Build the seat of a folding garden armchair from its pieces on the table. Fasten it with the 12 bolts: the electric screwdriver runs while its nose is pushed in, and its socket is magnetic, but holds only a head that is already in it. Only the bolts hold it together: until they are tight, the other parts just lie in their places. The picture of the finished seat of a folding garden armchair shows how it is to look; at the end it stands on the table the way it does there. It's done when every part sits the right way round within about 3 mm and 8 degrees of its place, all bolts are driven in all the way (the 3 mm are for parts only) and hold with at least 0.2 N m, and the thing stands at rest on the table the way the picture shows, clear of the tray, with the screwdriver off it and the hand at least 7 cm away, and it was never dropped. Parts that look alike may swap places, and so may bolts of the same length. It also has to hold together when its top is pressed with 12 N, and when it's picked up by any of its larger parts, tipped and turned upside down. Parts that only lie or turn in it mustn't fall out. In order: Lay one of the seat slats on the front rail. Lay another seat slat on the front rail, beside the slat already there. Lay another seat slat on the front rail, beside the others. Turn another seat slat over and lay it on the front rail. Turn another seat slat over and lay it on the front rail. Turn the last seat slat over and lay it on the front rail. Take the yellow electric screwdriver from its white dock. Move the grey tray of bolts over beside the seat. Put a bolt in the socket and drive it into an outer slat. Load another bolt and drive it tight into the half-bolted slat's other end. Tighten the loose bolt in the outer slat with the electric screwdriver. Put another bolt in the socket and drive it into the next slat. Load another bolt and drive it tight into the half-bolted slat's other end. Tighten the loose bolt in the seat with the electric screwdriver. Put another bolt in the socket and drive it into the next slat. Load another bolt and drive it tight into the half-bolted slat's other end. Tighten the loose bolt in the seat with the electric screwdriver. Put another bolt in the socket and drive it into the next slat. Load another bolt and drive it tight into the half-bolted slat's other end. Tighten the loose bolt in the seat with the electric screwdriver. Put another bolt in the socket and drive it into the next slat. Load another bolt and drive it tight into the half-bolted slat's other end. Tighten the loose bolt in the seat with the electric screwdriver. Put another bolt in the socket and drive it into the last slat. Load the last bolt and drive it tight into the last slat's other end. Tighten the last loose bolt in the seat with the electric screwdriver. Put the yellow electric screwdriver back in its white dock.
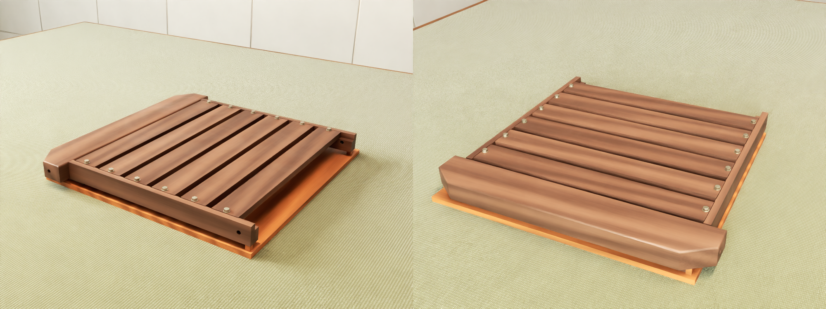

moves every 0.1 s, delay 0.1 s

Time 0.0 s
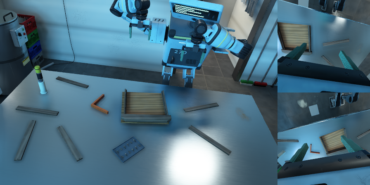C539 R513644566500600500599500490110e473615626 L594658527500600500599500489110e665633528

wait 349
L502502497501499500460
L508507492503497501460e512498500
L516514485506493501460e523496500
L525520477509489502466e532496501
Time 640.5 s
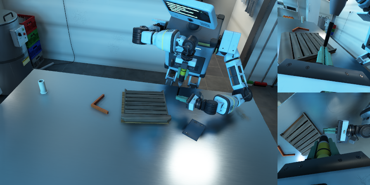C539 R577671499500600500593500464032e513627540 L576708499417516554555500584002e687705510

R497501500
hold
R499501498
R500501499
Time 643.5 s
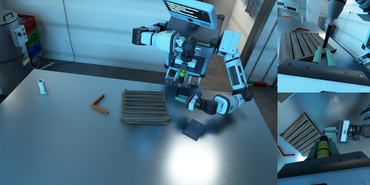C539 R577672499500600501593500464032e513628539 L576707499417515554554500584011e687705510

hold
hold
R500495500
R500489500e501491502
R497486505
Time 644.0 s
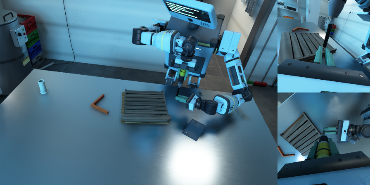C539 R577670499500600501593500464032e513626540 L576708499417515554554500584011e687705510

R490488512
R483497521 L504500498
R478507527 L510498494
R475517531 L514500486497500496500
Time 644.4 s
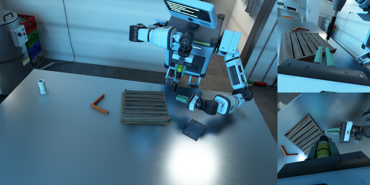C539 R569670508500600500593500464032e505626544 L579707497417516554554500584011e688704510

R475523531 L514505477493500489500
R478524527e472511518 L511512467487501480500
R483521520 L509519458481502471500e488464467
R489516514e486508509 L509522451477502466500
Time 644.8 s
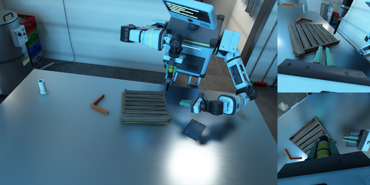C539 R561679518500600501593500464032e493631552 L583713485426546549556500583011e687694501

R494511508 L510519444474501463500
R496513505 L514526445474501461500
L515520442474501461500
R500500501 L516518447476501464500
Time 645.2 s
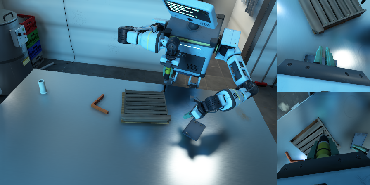C539 R559683520500600500593500464032e490633553 L588721461466591523558501582011e672676489

L515514456479501470500
L511514468484501478500
L506515482491501487500
L503514493496501494500
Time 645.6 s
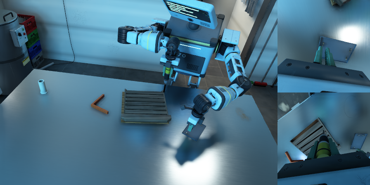C539 R560683520500600500593500464032e490633553 L593727446498600501559500581011e659670487

hold
hold
L499500501500500500500
hold
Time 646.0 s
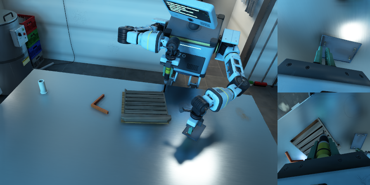C539 R560683520500600500593500464032e490633553 L593729446500600500559500581011e658671487

hold
hold
hold
hold
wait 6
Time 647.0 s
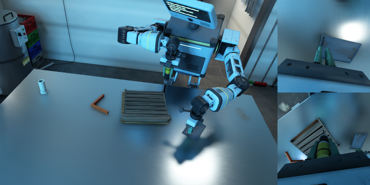C539 R560683520500600500593500464032e490633553 L593729446500600500559500581011e658671487

hold
hold
hold
hold
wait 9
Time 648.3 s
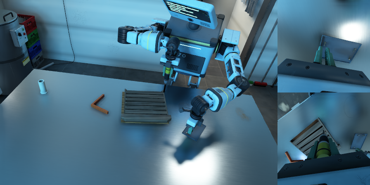C539 R560683520500600500593500464032e490633553 L593729446500600500559500581011e658671487

hold
hold
hold
hold
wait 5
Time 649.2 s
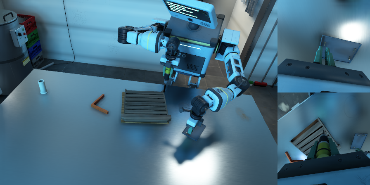C539 R560683520500600500593500464032e490633553 L593729446500600500559500581011e658671487

hold
R501502500 L500502501500500500497e500497499
R501509500 L499507502500500500505
R501514501 L499510502
R501515501 L498511502500499500500
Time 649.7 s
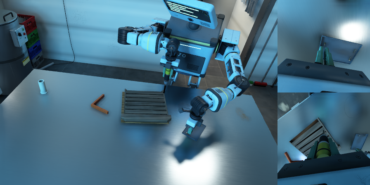C539 R560687521500600500593500464032e490635553 L593732447500600500559500581006e658671487

R501511500 L498510502
R500508500 L499509502
R500504500 L500506500
R500501500 L500503499
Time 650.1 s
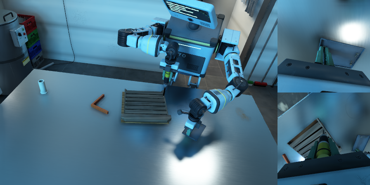C539 R560691521500600500593500464032e490638552 L592735447500600500558500581006e657673488

L500501500
hold
L500501500500500500497
hold
hold
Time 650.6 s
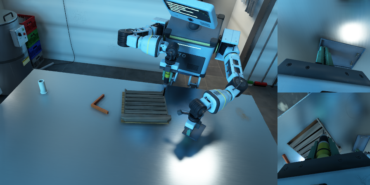C539 R560691521500600500593500464032e490638552 L592735447500600500558500581002e657673488

hold
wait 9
R500501500
R500502500
R500502500
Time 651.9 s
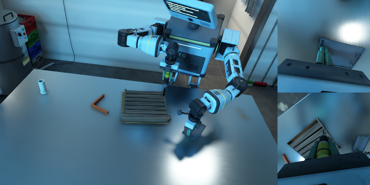C539 R560692521500600500593500464032e490638552 L592735447500600500558500581002e657673488

R500502499
R500502500
R500501502
R500501504
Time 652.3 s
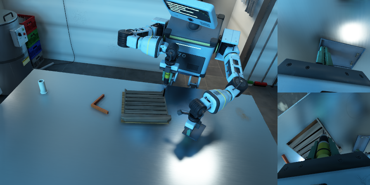C539 R560692521500600500593500464032e490638552 L592735447500600500558500581002e657673488

R500501504
hold
R500500498
hold
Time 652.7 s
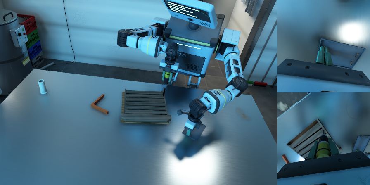C539 R560692522500600500593500464032e490638552 L592735447500600500558500581002e657673488

R500500498
hold
hold
hold
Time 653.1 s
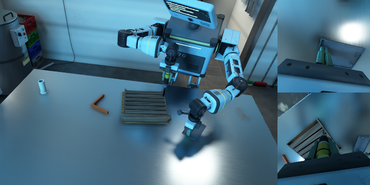C539 R560692521500600501593500464032e490638552 L592735447500600500558500581002e657673488

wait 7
R500502500 L500497500
R500504500 L500489500
R500506500 L498482505503500504500
L493480517508500511500
L488481531513499519500
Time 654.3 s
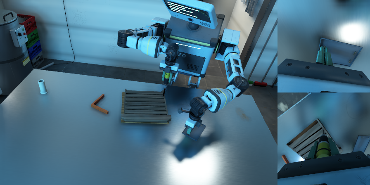C539 R560693521500600501593500464032e490639552 L591730449496600503558500581002e661672487

L482482543518499527500e535516506
R500504500 L480482551522499532500
L480481554523499534500
L482479554524499535500
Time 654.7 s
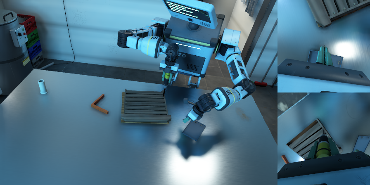C539 R560693521500600500593500464032e490639552 L583721471453582531557501582002e676682492

L484478553524499536500
L486478550523499535500
L488478546522499532500
L492481537518499526500
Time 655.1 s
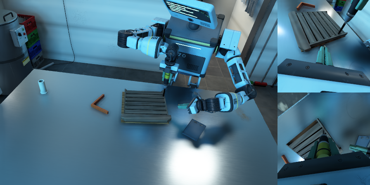C539 R560693521500600501593500464032e490639552 L578712490424543549555501583002e686698504

R500504500 L495487525513499519500
L497493514507500511500e502513513
L498498506503500505500
hold
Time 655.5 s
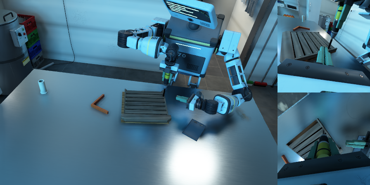C539 R560694521500600500593500464032e490639552 L576707499417516553554501584002e687705510

hold
hold
hold
R500502500
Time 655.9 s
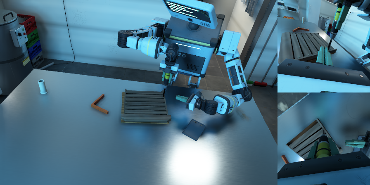C539 R560694521500600501593500464032e490639552 L576708499417515553554501584002e687705511

R500500500
R500499500
hold
hold
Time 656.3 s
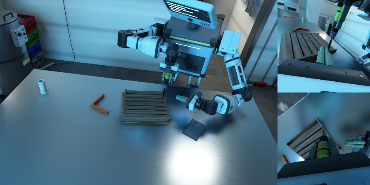C539 R560693521500600501593500464032e490639552 L576708499417515553554501584002e687705511

hold
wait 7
R500501500500497500500
R500490500500496500500e500492502
R500468499 Le500499499
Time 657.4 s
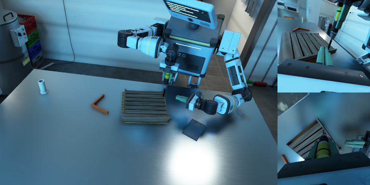C539 R560693521500600501594500467032e490638552 L576708499417515553554500584002e687704511

R501455498e503474502
R503466497500501500500 Le501505498
R507468489499502500500e510479497
R511471484501502500500
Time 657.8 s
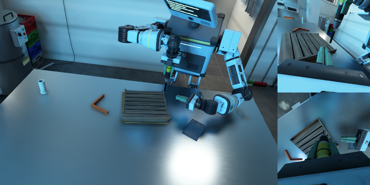C539 R561678520500600500594500467032e493630552 L576708499417515553554501584002e687705511

R518464474499502500500
R524479465
R525490461500501500500
R522499466
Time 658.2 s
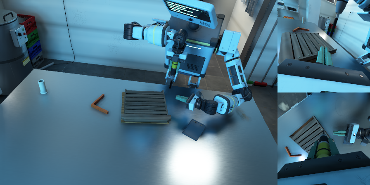C539 R569667507500600500593500464032e505625544 L576707499417515553554501584002e687705511

R517503475
R511504483
R507503489
hold
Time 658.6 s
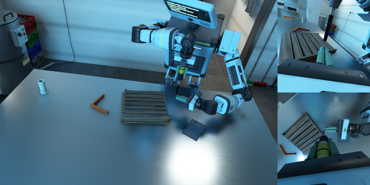C539 R575668497500600501593500464032e513626540 L576708499417515553554501584002e687705511

hold
hold
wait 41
R501500501
R501502503
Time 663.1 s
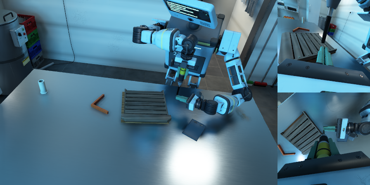C539 R576668497500600500593500464032e513626540 L576708499417515553554501584002e687705511

R502504505
R502505505
R501504504e499499501
R500504502
